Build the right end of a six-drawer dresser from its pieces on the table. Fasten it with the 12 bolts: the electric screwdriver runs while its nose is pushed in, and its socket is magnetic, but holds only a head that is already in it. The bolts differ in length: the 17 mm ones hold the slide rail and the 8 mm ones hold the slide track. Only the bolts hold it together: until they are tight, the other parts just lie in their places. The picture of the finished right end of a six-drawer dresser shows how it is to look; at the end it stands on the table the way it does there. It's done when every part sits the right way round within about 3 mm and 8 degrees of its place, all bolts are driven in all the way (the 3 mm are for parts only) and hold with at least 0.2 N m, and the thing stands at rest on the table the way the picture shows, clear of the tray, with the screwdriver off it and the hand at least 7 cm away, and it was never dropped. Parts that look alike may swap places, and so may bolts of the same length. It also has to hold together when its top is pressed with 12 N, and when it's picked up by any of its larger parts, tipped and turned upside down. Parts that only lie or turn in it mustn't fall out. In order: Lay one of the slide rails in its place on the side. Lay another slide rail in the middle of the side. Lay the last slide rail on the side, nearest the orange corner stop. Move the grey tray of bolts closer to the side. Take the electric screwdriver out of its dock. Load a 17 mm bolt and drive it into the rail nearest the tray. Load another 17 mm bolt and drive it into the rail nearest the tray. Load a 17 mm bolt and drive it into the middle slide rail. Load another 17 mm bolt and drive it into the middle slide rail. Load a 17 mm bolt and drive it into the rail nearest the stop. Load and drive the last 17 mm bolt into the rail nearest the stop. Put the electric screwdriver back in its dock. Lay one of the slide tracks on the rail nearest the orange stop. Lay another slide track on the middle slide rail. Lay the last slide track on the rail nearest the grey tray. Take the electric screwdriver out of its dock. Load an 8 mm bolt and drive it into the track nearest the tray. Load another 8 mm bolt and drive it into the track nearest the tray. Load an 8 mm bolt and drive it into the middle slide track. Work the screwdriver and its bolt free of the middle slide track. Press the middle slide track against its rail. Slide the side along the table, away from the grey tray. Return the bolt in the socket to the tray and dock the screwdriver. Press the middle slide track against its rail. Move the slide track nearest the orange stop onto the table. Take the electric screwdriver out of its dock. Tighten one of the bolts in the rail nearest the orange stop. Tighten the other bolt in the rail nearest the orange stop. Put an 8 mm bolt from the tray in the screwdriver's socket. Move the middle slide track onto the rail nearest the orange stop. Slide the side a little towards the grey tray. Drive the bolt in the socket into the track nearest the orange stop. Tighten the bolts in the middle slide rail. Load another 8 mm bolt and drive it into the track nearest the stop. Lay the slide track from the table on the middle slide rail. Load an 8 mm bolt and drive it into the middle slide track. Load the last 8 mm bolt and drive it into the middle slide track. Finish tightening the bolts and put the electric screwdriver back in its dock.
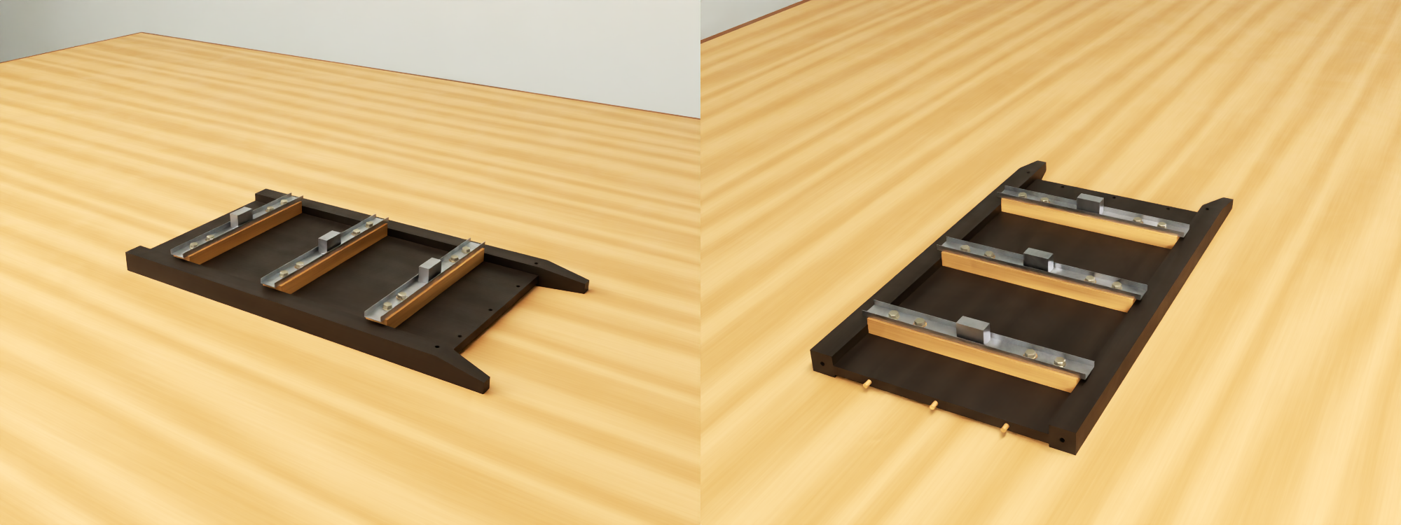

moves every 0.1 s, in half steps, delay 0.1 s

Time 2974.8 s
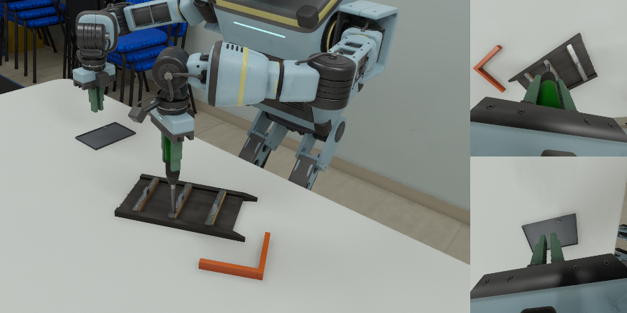C530 R408657577501600500563499578009e408612653 L472638477501600500448501585031e549586480

hold
hold
hold
hold
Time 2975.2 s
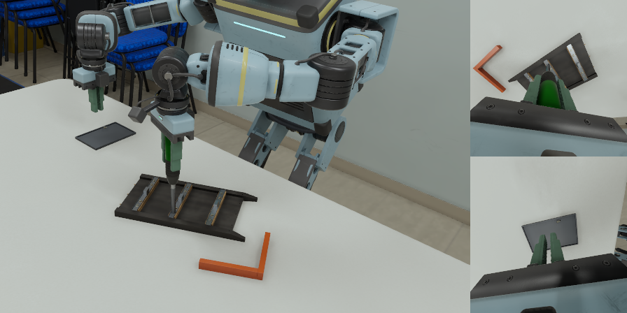C530 R408657577501600500563499578009e408612653 L472638477501600500448501585031e549586480

hold
hold
hold
hold
